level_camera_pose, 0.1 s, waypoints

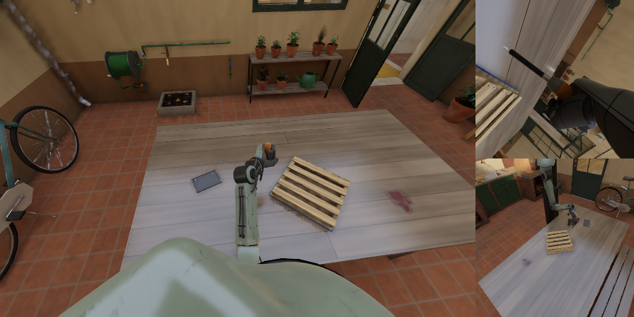R 199 629 546, 94 19 30, -34 24 91, 0, tips 44 76 123, 27 49 77, 6 48 77, -14 45 71. Base. Head 50 50. Camera 845, 0 77 64, 100 0 0
R550657387594519530466524591000t500500500i500500500m500500500r500500500 B500500500 E500500

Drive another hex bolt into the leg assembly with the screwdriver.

R561653382595512528470516594000t499502499i500507493m500507496r500502498 E499500
